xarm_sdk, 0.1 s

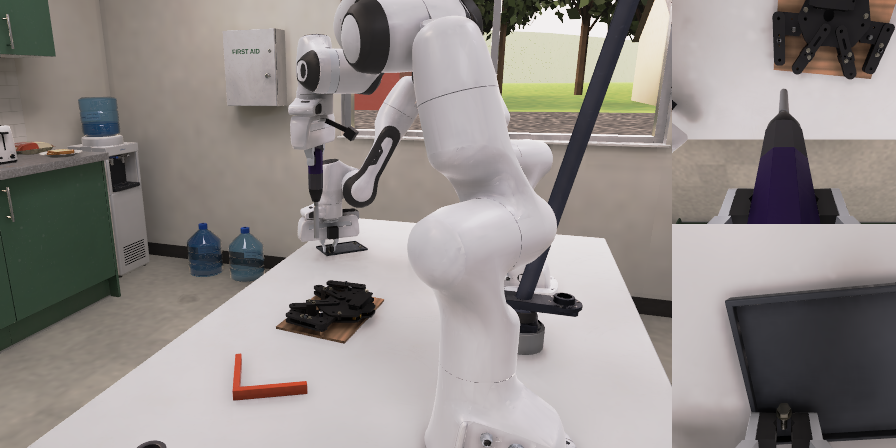R 593 -438 19, 0 0 -100, -79 -62 0, 8. L 505 -115 358, 2 0 -100, 0 100 0, 34. Camera 17 1080 545, 33 -91 -26, -94 -34 -1
right.set_servo_cartesian([593.3, -438.4, 19.1, 180.0, 0.0, -52.0])
right.set_gripper_position(89)
left.set_servo_cartesian([504.6, -114.5, 358.2, -179.8, 1.1, 179.9])
left.set_gripper_position(357)

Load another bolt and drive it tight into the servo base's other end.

right.set_servo_cartesian([591.0, -440.9, 19.1, 180.0, 0.0, -52.1])
right.set_gripper_position(62)
left.set_servo_cartesian([504.6, -114.5, 359.5, -179.9, 1.1, 179.9])
left.set_gripper_position(254)
